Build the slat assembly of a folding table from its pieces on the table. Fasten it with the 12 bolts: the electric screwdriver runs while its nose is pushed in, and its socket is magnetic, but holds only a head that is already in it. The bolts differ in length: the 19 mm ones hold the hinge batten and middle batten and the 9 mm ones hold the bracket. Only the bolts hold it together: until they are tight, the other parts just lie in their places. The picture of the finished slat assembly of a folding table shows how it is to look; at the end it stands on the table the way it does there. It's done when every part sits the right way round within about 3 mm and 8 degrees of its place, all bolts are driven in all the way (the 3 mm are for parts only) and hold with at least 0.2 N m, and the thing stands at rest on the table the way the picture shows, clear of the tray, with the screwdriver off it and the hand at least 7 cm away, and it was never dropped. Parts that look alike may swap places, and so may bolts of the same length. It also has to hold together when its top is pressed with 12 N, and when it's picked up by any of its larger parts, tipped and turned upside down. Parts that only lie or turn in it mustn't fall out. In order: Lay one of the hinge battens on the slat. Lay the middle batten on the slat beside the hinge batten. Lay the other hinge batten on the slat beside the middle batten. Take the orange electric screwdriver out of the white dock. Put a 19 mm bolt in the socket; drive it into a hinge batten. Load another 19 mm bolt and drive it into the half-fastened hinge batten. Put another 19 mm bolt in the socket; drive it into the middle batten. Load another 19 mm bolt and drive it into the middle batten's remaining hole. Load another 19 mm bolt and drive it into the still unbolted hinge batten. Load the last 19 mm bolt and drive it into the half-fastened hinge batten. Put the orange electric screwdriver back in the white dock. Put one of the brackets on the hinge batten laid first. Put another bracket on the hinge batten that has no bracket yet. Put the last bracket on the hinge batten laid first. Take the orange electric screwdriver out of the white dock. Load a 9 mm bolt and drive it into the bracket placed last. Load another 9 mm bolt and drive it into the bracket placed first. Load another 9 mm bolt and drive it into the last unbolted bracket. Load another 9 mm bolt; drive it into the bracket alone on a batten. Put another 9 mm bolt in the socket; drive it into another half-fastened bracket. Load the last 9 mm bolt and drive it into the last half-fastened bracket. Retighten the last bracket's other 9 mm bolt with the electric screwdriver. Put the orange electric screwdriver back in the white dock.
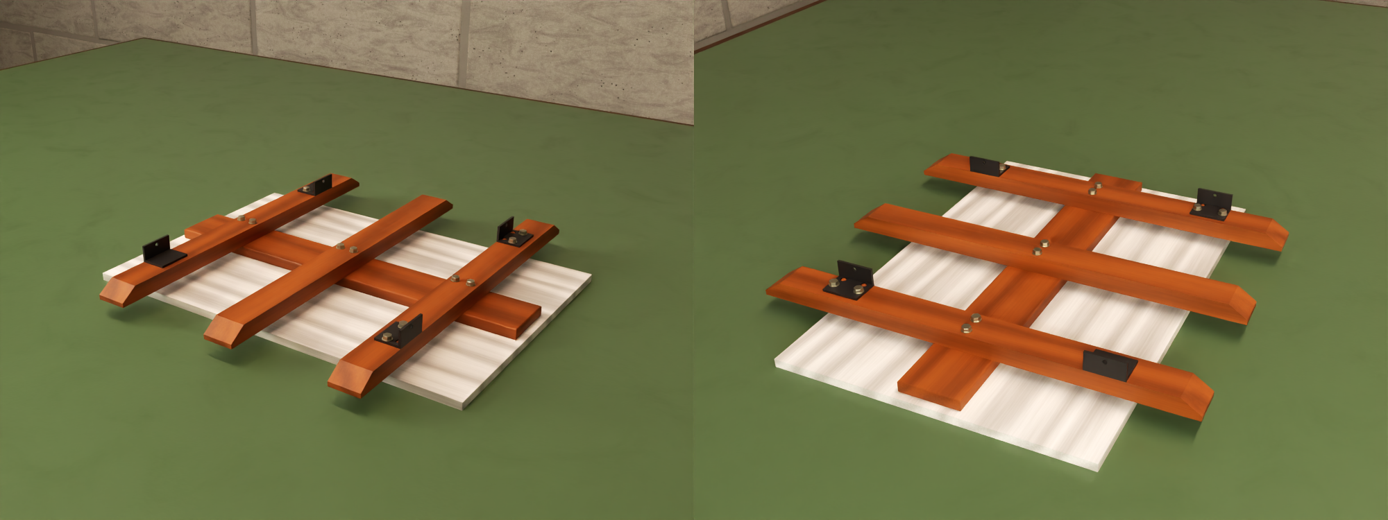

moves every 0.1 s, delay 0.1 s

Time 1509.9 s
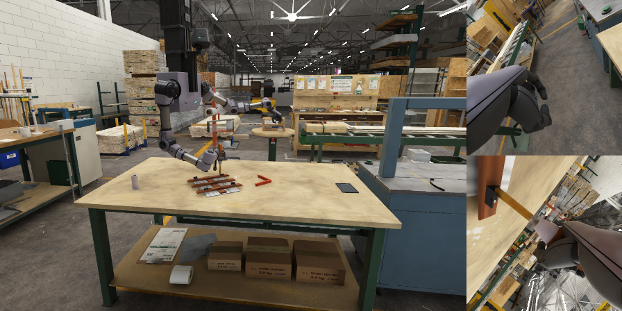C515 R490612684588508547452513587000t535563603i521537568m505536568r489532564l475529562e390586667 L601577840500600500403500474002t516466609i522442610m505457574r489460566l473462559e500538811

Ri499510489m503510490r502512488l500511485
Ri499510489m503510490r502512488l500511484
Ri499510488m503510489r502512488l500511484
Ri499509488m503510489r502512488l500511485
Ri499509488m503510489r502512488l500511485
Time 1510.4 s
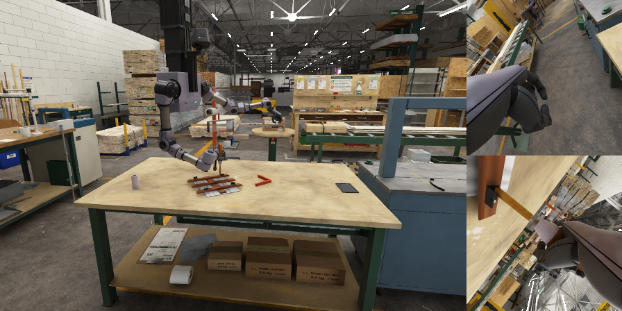C515 R490612684588508547452513587000t535563603i521537568m505536568r489532564l475529562e390586667 L601577840500600500403500474002t516466609i522442610m505457574r489460566l473462559e500538811

Ri499510488m503510490r502512488l500511485
Ri499510489m503510490r502512488l500511485
Ri499510489m503510490r502512488l500511484
Ri499510488m503510490r502512488l500511484
Ri499509488m503510489r502512488l500511485
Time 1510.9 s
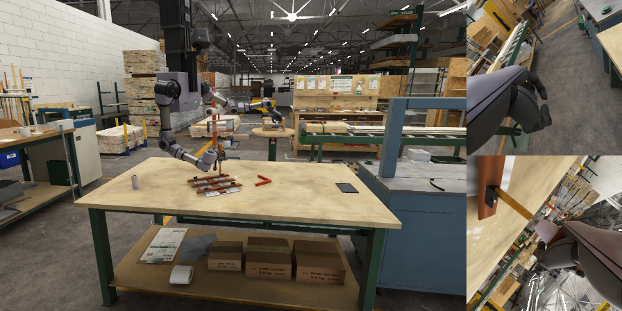C515 R490612684588508547452513587000t535563603i521537568m505536568r489532564l475529562e390586667 L601577840500600500403500474002t516466609i522442610m505457574r489460566l473462559e500538811

Ri499509488m503510489r502512488l500511485
R500500500i499510488m503510489r502512488l500511485
R500502500i499510489m503510490r502512488l500511485
R500504500i499510489m503510490r502512488l500511484
R500505500i499510489m503510490r502512488l500511484
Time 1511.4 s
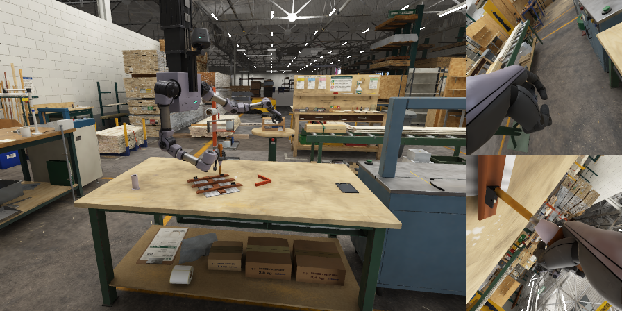C515 R490612684588508547452512587000t535563603i521537568m505536568r489532564l475529562e390586667 L601577840500600500403500474002t516466609i522442610m505457574r489460566l473462559e500538811

Ri499509488m503510490r502512488l500511485
R499503500i499509488m503510490r502512488l500511485
R499503500i499509488m503510489r502512488l500511485
R499504500i499510488m503510489r502512488l500511485
Ri499510488m503510489r502512488l500511485
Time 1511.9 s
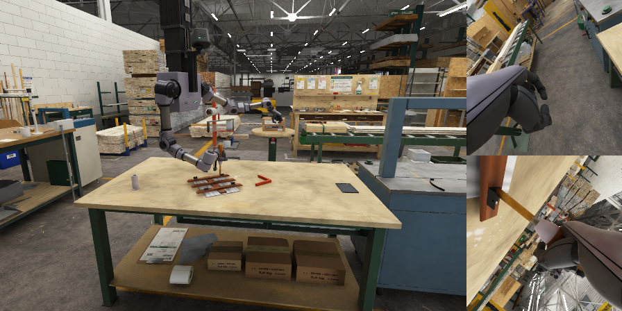C515 R491613684588509547452512587000t535563603i521537568m505536569r489532564l475529562e390586667 L601577841500600500403500474002t516466609i522442610m505457574r489460566l473462559e500538811

Ri499510488m503510490r502512488l500511484
Ri499510488m503510490r502512488l500511484
R499504500i499510488m503510490r502512488l500511485
Ri499510488m503510489r502512488l500511485
Ri499510488m503510489r502512488l500511485
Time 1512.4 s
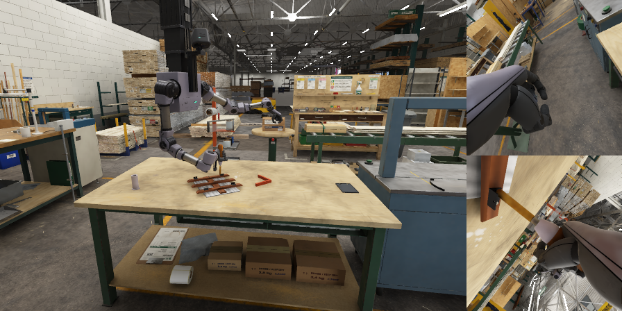C515 R491614684588510547452512587000t535563603i521537568m505536569r489532564l475529562e390586667 L601577840500600500403500474002t516466609i522442610m505457574r489460566l473462559e500538811

Ri499510488m503510489r502512488l500511485
Ri499510488m503510490r502512488l500511485
R498503500i499510488m503510490r502512488l500511485
R498504500i499510488m503510490r502512488l500511484
Ri499510488m503510489r502512488l500511484
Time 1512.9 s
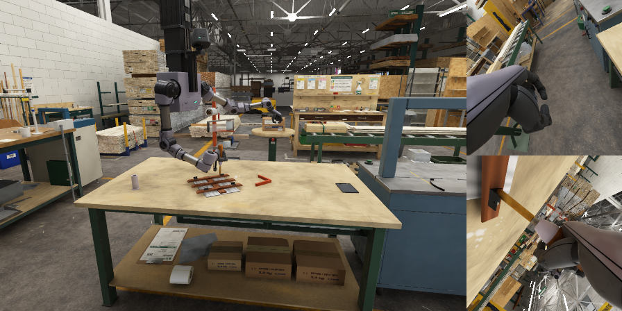C515 R491614684588510547452512587000t535563603i521537568m505536569r489532564l475529562e390586667 L601577840500600500403500474002t516466609i522442610m505457574r489460566l473462559e500538811

Ri499510488m503510489r502512488l500511485
Ri499510488m503510489r502512488l500511485
Ri499510488m503510490r502512488l500511485
R499504500i499510488m503510490r502512488l500511485
Ri499510488m503510490r502512488l500511485
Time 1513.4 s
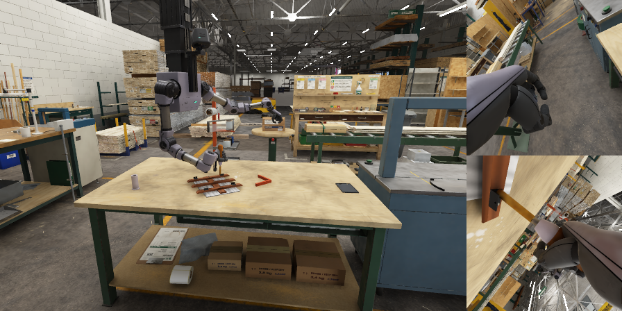C515 R491614684588510547452512587000t535563603i521537568m505536568r489532564l475529562e390586667 L601577840500600500403500474002t516466609i522442610m505457574r489460566l473462559e500538811

Ri499510488m503510489r502512488l500511485
Ri499510489m503510489r502512488l500511484
Ri499510489m503510489r502512488l500511484
R498504500i499510488m503510490r502512488l500511485
Ri499509488m503510490r502512488l500511485
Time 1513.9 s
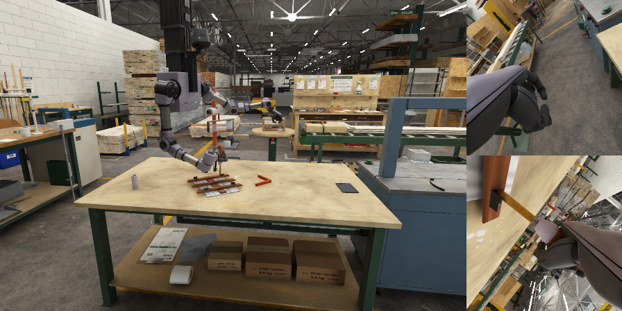C515 R491615684588510547452512587000t535563603i521537568m505536568r489532564l475529562e391586667 L601577840500600500403500474002t516466609i522442610m505457574r489460566l473462559e500538811

Ri499509488m503510489r502511488l500511484
Ri499509488m503510489r502511488l500511484
Ri499509488m503510489r502511488l500511484
Ri499509488m503510489r502511488l500511484
Ri499509488m503510489r502511488l500511484
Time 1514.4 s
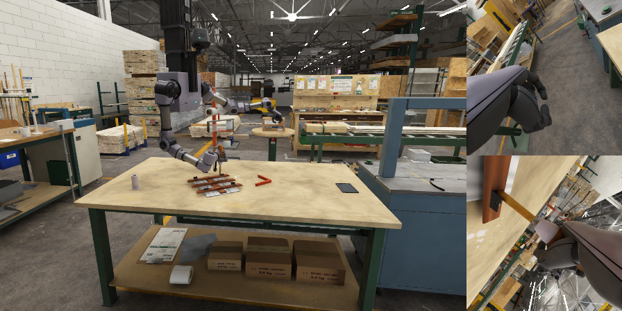C515 R491615684588510547452512587000t535563603i521537568m505536569r489532564l475529562e391586667 L601577840500600500403500474002t516466609i522442610m505457574r489460566l473462559e500538811

Ri499509488m503510489r502511488l500511484
Ri499509488m503510489r502511488l500511484
Ri499509488m503510489r502511488l500511484
Ri499509488m503510489r502511488l500511484
Ri499509488m503510489r502511488l500511484
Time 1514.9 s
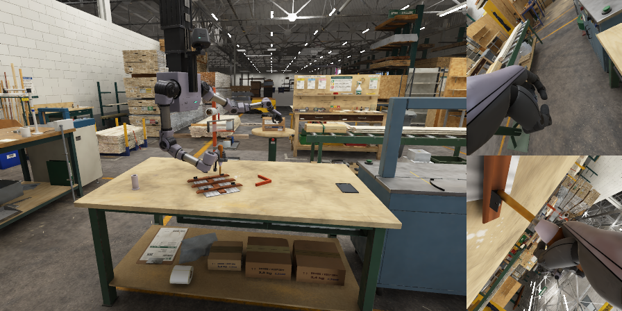C515 R491615684588510547452512587000t535563603i521537568m505536568r489532564l475529562e391586667 L601577840500600500403500474002t516466609i522442610m505457574r489460566l473462559e500538811

R499504500i499509488m503510489r502511488l500511484
Ri499509488m503510489r502511488l500511484
Ri499509488m503510489r502511488l500511484
R498504500i499509488m503510489r502511488l500511484
Ri499509488m503510489r502511488l500511484
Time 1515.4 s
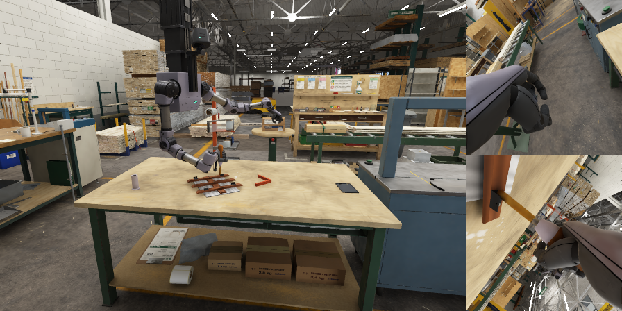C515 R491615684588510547452512587000t535563603i521537568m505536568r489532564l475529562e391586667 L601577840500600500403500474002t516466609i522442610m505457574r489460566l473462559e500538811

Ri499509488m503510489r502511488l500511484
R498503500i499509488m503510489r502511488l500511484
Ri499509488m503510489r502511488l500511484
R498504500i499509488m503510489r502511488l500511484
Ri499509488m503510489r502511488l500511484
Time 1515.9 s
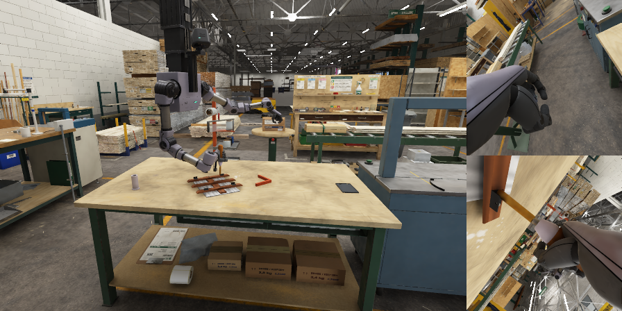C515 R491615684588510547452512587000t535563603i521537568m505536568r489532564l475529562e391586667 L601577840500600500403500474002t516466609i522442610m505457574r489460566l473462559e500538811

Ri499510488m503510490r502511488l500511484
Ri499510488m503510490r502511488l500511484
Ri499509488m503510489r502511488l500511484
Ri499509488m503510489r502511488l500511484
Ri499509488m503510489r502511488l500511484
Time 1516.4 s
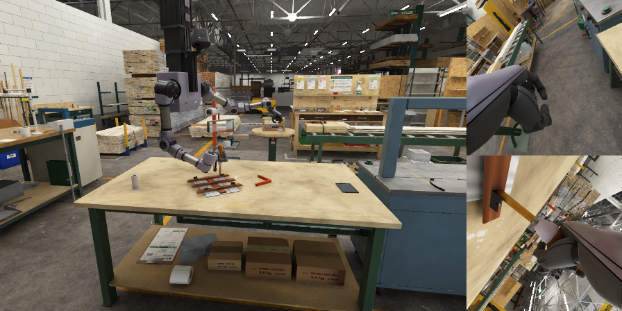C515 R491615684588510547452512587000t535563603i521537568m505536568r489532564l475529562e391586667 L601577840500600500403500474002t516466609i522442610m505457574r489460566l473462559e500538811

Ri499510488m503510489r502511488l500511484
Ri499510488m503510489r502512488l500511484
Ri499510488m503510490r502512488l500511484
Ri499509488m503510490r502512488l500511484
Ri499509488m503510490r502511488l500511484
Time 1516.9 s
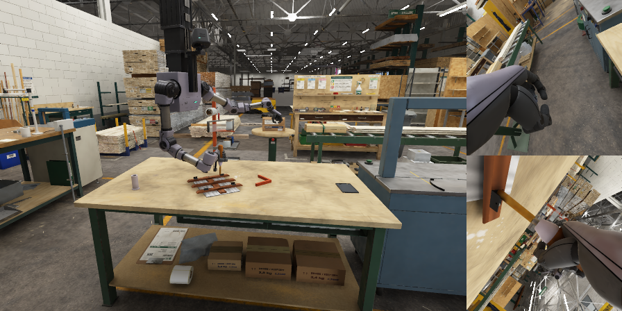C515 R491615684588510547452512587000t535563603i521537568m505536568r489532564l475529562e391586667 L601577840500600500403500474002t516466609i522442610m505457574r489460566l473462559e500538811

Ri499510488m503510489r502511488l500511484
Ri499510488m503510489r502512488l500511484
Ri499510488m503510489r502512488l500511484
Ri499510488m503510489r502512488l500511484
Ri499510488m503510489r502511488l500511484
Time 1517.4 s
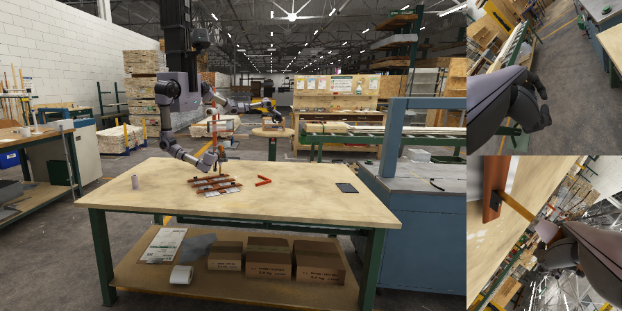C515 R491615684588510547452512587000t535563603i521537568m505536568r489532564l475529562e391586667 L601577840500600500403500474002t516466609i522442610m505457574r489460566l473462559e500538811

Ri499510488m503510490r502511488l500511484
R498503500i499510488m503510490r502512488l500511484
R496501501500499497500i499510488m503510490r502512488l500511484
R493497502499499494500i499510488m503510489r502512488l500511484
R488496504497500490500i499510488m503510489r502512488l500511484
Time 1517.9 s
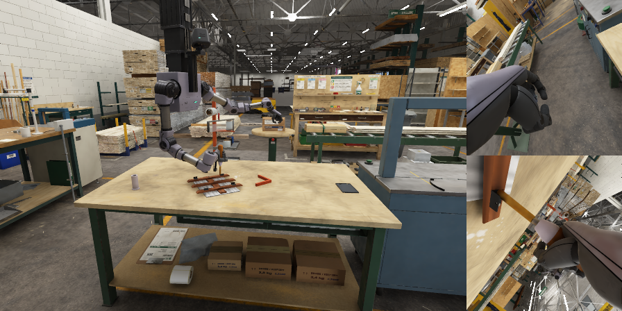C515 R491614684588510547452513587000t535563603i521537568m505536568r489532564l475529562e390586667 L601577840500600500403500474002t516466609i522442610m505457574r489460566l473462559e500538811

R484496505495500485500i499510488m503510489r502512488l500511484
R480497507494500482500i499510488m503510489r502512488l500511484
R478499507494500480500i499510489m503510489r502512488l500511484
R477500508493500480500i499510488m503510490r502512488l500511484
R478501507493500481500i499510489m503510490r502512488l500511484
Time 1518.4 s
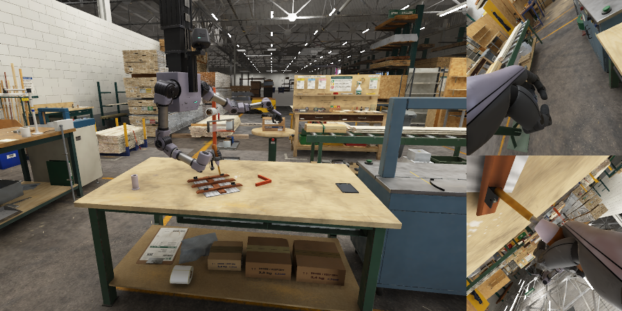C515 R483611687588491548457531585000t535563603i521537568m505536568r489532564l475529562e381584671 L601577840500600500403500474002t516466609i522442610m505457574r489460566l473462559e500538811

R483502507495500485500i499509488m503510490r502512488l500511484
R488502505496500489500i499510488m503510489r502512488l500511484
R493500503498499494500i499510488m503510489r502512488l500511484
R496497502i499510489m503510489r502512488l500511484
R497494501i499510489m503510490r502512488l500511484
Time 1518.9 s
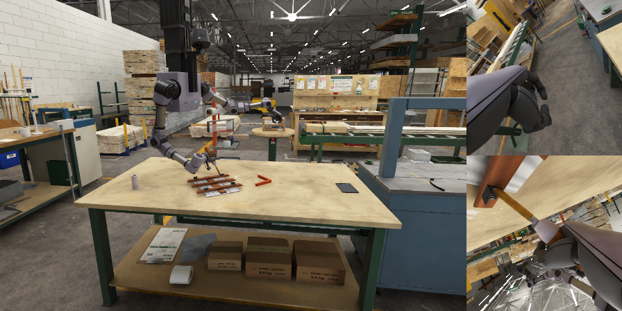C515 R474611690583475549466548581000t535563603i521537568m505536568r489532564l475529562e374583674 L601577840500600500403500474002t516466609i522442610m505457574r489460566l473462559e500538811

R497493502i499510489m503510490r502512488l500511484
R506494500502500506500i499509488m503510490r502512488l500511484
R520497497505500514500i499509488m503510489r502512488l500511484
R533498493507500520500i499509488m503510489r502512488l500511484
R538499492508500523500i499510488m503510489r502512488l500511485
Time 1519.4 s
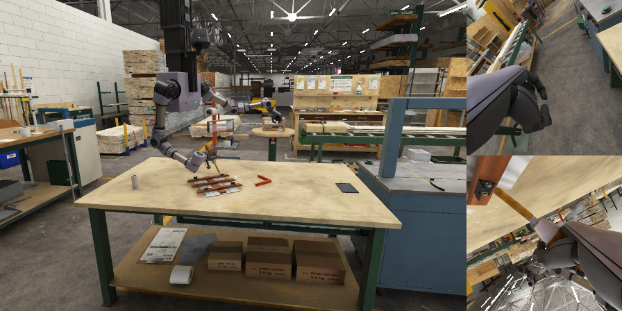C515 R478609690586482549461539583000t535563603i521537568m505536568r489532564l475529562e379584674 L601578841500600500403500474002t516466609i522442610m505457574r489460566l473462559e500538811

R535501492507500523500i499510489m503510490r502512488l500511485
R531504493506500522500i499510489m503510490r502512488l500511484
R523504495505500517500i499510489m503510490r502512488l500511484
R514502497503500511500i499509488m503510489r502512488l500511484
R506501499501500506500i499509488m503510489r502512488l500511484
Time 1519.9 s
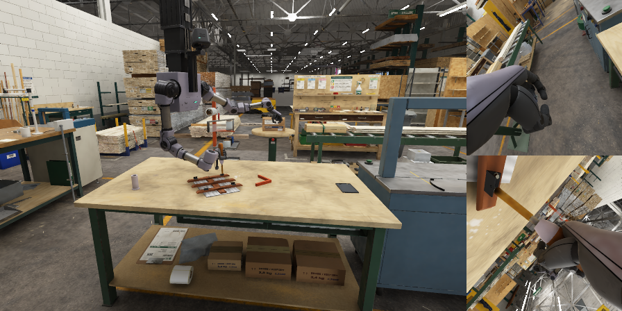C515 R493611686588505548452516586000t535563603i521537568m505536568r489532564l475529562e392586669 L601577840500600501403500474002t516466609i522442610m505457574r489460566l473462559e500538811

Ri499509488m503510489r502512488l500511484
Ri499510488m503510490r502512488l500511485
Ri499510488m503510490r502512488l500511485
Ri499510489m503510490r502512488l500511484
Ri499510489m503510489r502512488l500511484
Ri499510488m503510489r502512488l500511484
Ri499509488m503510489r502512488l500511484
Ri499509488m503510490r502512488l500511484
Ri499510488m503510490r502512488l500511485
Ri499510489m503510490r502512488l500511485
Ri499510489m503510489r502512488l500511484
Ri499510488m503510489r502512488l500511484
Ri499509488m503510489r502512488l500511484
Ri499509488m503510489r502512488l500511484
Ri499509488m503510490r502512488l500511484
Ri499510488m503510490r502512488l500511485
Ri499510489m503510490r502512488l500511485
Ri499510489m503510489r502512488l500511484
Ri499510488m503510489r502512488l500511484
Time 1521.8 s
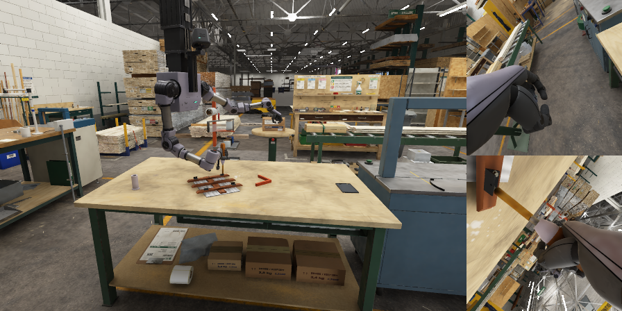C515 R495612686587509548451512586000t535563603i521537568m505536568r489532564l475529562e394586668 L601577840500600500403500474002t516466609i522442610m505457574r489460566l473462559e500538811

Ri499509488m503510489r502512488l500511484
Ri499509488m503510490r502512488l500511484
Ri499510488m503510490r502512488l500511484
Ri499510489m503510490r502512488l500511484
Ri499510489m503510489r502512488l500511485
Ri499510488m503510489r502512488l500511485
Ri499509488m503510489r502512488l500511484
Ri499509488m503510490r502512488l500511484
Ri499509488m503510490r502512488l500511484
Ri499510489m503510490r502512488l500511484
Ri499510489m503510489r502512488l500511484
Ri499510489m503510489r502512488l500511484
Ri499509488m503510489r502512488l500511484
Ri499509488m503510490r502512488l500511485
Ri499509488m503510490r502512488l500511485
Ri499510488m503510490r502512488l500511484
Ri499510488m503510489r502512488l500511484
Ri499510489m503510489r502512488l500511484
Ri499510489m503510489r502512488l500511484
R501501500i499510488m503510490r502512488l500511484
R502502500i499509488m503510490r502512488l500511485
Ri499509488m503510490r502512488l500511485
Ri499509488m503510489r502512488l500511484
Ri499510488m503510489r502512488l500511484
Ri499510489m503510489r502512488l500511484
Ri499510489m503510490r502512488l500511484
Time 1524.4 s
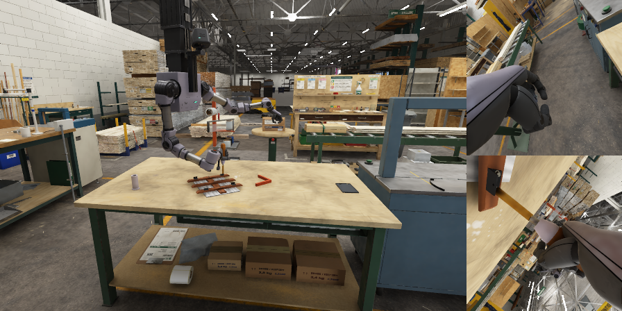C515 R495612686587509548451512586000t535563603i521537568m505536568r489532564l475529562e395586668 L601577840500600500403500474002t516466609i522442610m505457574r489460566l473462559e500538811

R500500500i499510489m503510490r502512488l500511484
R500502500i499509488m503510490r502512488l500511484
R500504500i499509488m503510489r502512488l500511484
R500505500i499509488m503510489r502512488l500511485
R500506500i499510488m503510489r502512488l500511485
Ri499510489m503510490r502512488l500511484
Ri499510489m503510490r502512488l500511484
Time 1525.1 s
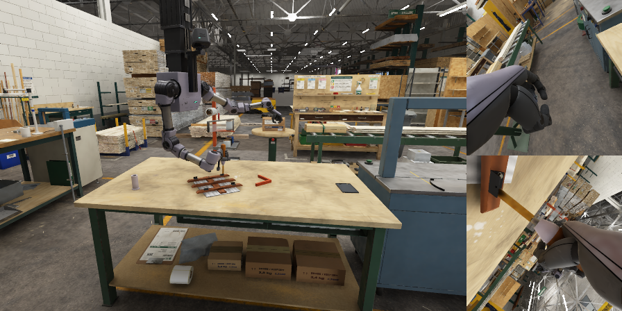C515 R496614686587509548451512586000t535563603i521537568m505536568r489532564l475529562e395586668 L601577840500600500403500474002t516466609i522442610m505457574r489460566l473462559e500538811

Ri499510489m503510490r502512488l500511484
Ri499509488m503510489r502512488l500511484
R500502500i499509488m503510489r502511488l500511484
R500503500i499509488m503510489r502511488l500511484
R500504500i499509488m503510489r502511488l500511484
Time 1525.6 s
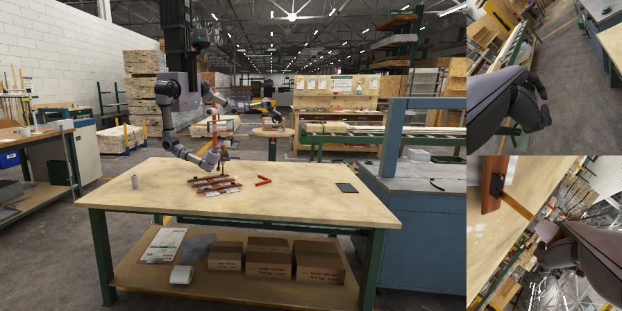C515 R495614686587510548451512586000t535563603i521537568m505536568r489532564l475529562e395586668 L601578840500600500403500474002t516466609i522442610m505457574r489460566l473462559e500538811

Ri499509488m503510489r502511488l500511484
Ri499509488m503510489r502511488l500511484
Ri499509488m503510489r502511488l500511484
R499503500i499509488m503510489r502512488l500511484
Ri499509488m503510489r502512488l500511484
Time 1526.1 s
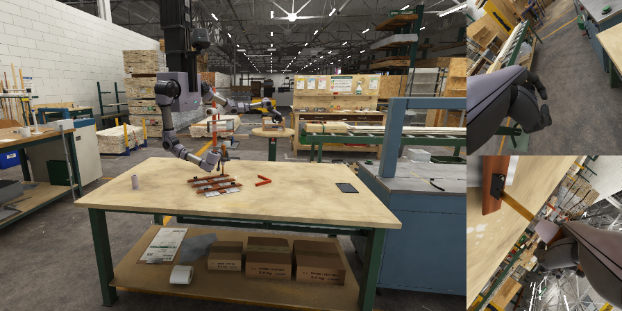C515 R495615686587511548451512587000t535563603i521537568m505536568r489532564l475529562e395586668 L601577840500600500403500474002t516466609i522442610m505457574r489460566l473462559e500538811

R499504500i499509488m503510489r502512488l500511484
Ri499509488m503510489r502511488l500511484
Ri499509488m503510490r502511488l500511484
Ri499509488m503510490r502511488l500511484
Ri499509488m503510490r502512488l500511484
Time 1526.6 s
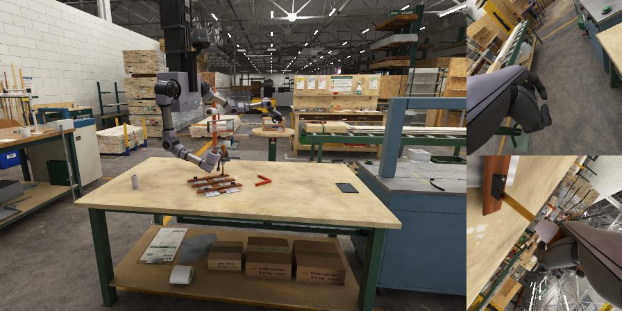C515 R495615686587511548451512587000t535563603i521537568m505536568r489532564l475529562e395586668 L601577840500600500403500474002t516466609i522442610m505457574r489460566l473462559e500538811

Ri499509488m503510489r502512488l500511484
Ri499509488m503510489r502512488l500511484
Ri499509488m503510489r502511488l500511484
Ri499509488m503510489r502511488l500511484
Ri499509488m503510489r502512488l500511484
